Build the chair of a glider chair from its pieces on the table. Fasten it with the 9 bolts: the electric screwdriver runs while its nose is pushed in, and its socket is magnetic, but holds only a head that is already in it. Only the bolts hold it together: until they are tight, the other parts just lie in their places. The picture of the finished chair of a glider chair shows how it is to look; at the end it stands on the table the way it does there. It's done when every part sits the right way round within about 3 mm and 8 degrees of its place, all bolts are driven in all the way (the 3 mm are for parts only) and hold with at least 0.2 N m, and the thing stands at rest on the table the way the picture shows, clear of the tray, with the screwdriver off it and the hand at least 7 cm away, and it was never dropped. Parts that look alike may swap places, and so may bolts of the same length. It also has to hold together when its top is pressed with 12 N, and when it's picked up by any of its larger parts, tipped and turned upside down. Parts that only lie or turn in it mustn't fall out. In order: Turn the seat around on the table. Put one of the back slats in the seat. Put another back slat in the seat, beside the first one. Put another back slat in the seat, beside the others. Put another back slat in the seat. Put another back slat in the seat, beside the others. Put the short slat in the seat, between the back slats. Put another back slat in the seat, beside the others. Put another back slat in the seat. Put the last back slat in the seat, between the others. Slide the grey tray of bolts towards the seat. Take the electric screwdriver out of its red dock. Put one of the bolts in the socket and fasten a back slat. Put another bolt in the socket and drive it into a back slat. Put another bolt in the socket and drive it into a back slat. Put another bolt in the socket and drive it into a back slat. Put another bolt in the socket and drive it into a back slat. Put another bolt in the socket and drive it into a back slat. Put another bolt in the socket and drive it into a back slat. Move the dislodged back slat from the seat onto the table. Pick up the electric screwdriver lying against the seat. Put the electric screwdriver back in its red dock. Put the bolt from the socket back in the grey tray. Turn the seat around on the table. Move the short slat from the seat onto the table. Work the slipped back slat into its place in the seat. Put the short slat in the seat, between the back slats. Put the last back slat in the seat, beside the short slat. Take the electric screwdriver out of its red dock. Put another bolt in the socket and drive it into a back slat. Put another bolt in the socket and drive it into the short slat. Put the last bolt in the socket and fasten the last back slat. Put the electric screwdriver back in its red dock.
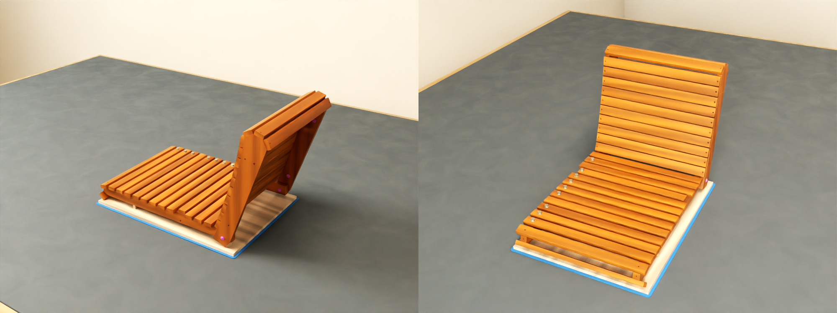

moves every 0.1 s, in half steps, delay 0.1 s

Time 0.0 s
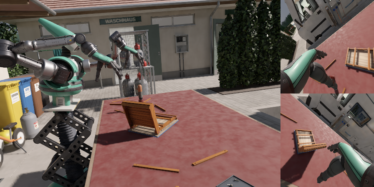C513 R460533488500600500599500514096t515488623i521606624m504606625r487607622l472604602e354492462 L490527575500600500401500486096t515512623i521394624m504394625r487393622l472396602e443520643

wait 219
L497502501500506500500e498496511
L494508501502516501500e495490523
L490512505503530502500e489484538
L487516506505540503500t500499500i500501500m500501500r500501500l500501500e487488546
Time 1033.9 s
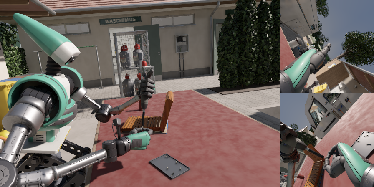C513 R497589450507504600599513492000t518541606i519553607m507545563r490543556l478542551e406573351 L496535451443461428419514557000t567405579i522454579m505457578r489464574l472457575e438594537

hold
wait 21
Rt502517487
R500500500501498496500
R503500502500494481500
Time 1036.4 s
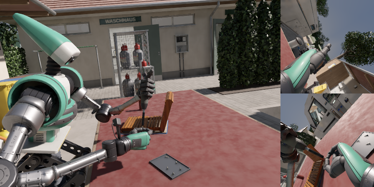C513 R497589450508504600599514492000t518541606i519553607m507545563r490543556l478542551e406573350 L496535451443461428419514557000t567405579i522454579m505457578r489464574l472457575e438594537

R506498502499492468500
R503496502499490461500
R501494503499492466500
R499494502500494478500
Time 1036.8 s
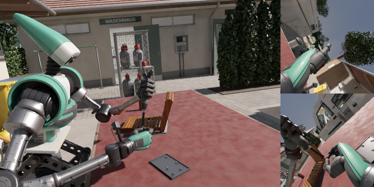C513 R498589451503504600600496497000t518541606i519553607m507545563r490543556l478542551e400587360 L496535450443461428419514557000t567405579i522454579m505457578r489464574l472457575e438594537

R499492502
R499494502
R499494502
R502496501e505496492
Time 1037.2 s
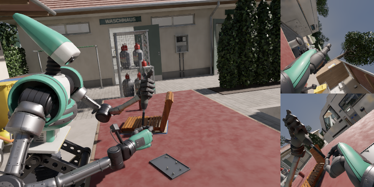C513 R497588451501504600599486499000t518541606i519553607m507545563r490543556l478542551e398592365 L496535451443461428419514557000t567405579i522454579m505457578r489464574l472457575e438594537

R503498499
R504498501
R506498499
R504498501
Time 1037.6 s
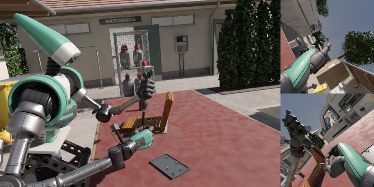C513 R498587451501504600599486500000t518541606i519553607m507545563r490543556l478542551e399592364 L496535451443462428419514557000t567405579i522454579m505457578r489464574l472457575e438594538

R503500499501502506500
R500500500501506517500 Li500501496
R497500501501508532500
R494498501501510539500
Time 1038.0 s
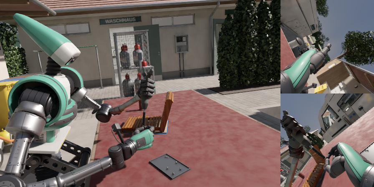C513 R499588451502503600600491498000t518541606i519553607m507545563r490543556l478542551e400590362 L496535451442462428419514557000t567405579i521455579m505457578r489464574l471457575e438594538

R493498500501510534500
R493498500501506520500
R494498501
R497498501499500502500
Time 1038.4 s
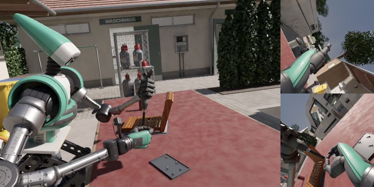C513 R498587451508503600599513492000t518541606i519553607m507545563r490543556l478542551e407574351 L496535451442462428419514557000t567405579i521455579m505457578r489464574l472457575e438594538

hold
hold
hold
hold
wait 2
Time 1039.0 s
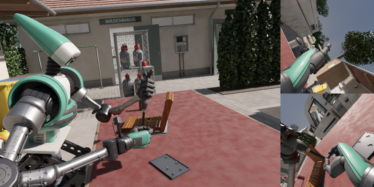C513 R498587451508504600599514492000t518541606i519553607m507545563r490543556l478542551e407572350 L496535451443462428419514557000t567405579i521455579m505457578r489464574l472457575e438594538

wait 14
R499498502500498500500
R502498501502484504500
R502498501505470508500
R503498499506464509500
R502498501506466509500
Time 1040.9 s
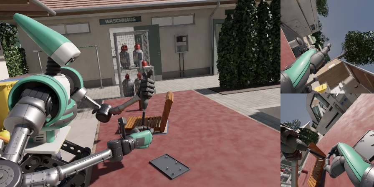C513 R497587451494502600598517505000t518541606i519553607m507545563r490543556l478542551e408575351 L496535451443462428419514557000t567405579i521455579m505457578r489464574l472457575e438594538

R502498501502484504500
R500498500500500500500
R497498501500494500500e508496498
R500498500504476505500
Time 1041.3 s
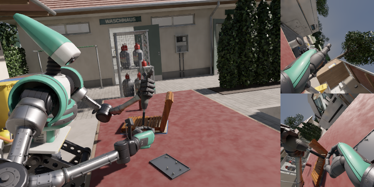C513 R497587451485499599597519515000t518541606i519553607m507545563r490543556l478542551e411577353 L496535451443462428419514557000t567405579i521455579m505457578r489464574l472457575e438594538

R504498501505466508500
R504500501505468508500
R500498500502486504500
R498498499498504499500
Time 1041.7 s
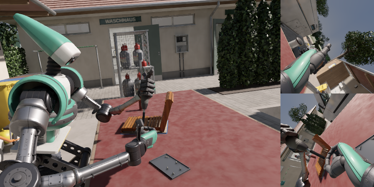C513 R497587451465495594591523535000t518541606i519553607m507545563r490543556l478542551e418579355 L496535451443462428419514557000t567405579i521455579m505457578r489464574l472457575e438594538

R496500499497510498500 Lm500500496
R497500501498506499500
hold
hold
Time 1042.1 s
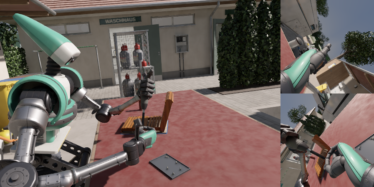C513 R497587451470496595593522531000t517541606i519553607m507545563r490543556l478542551e417579354 L496535450443461428419514557000t566405579i521455579m505457578r489464574l472458575e438594538

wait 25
R500498500
hold
hold
hold
Rt501511493i502490494
Rt500502499i500498499
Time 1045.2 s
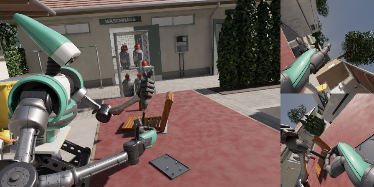C513 R497587451470496595593522530000t517541606i519553607m507545563r490543556l478542551e417579354 L496535451443461428419514557000t566405579i521455579m505457578r489464574l472458575e438594538

Rt500499500i500501500
Rt500498500i500502500
Rt500497500i500503500
Rt500497500i499503500
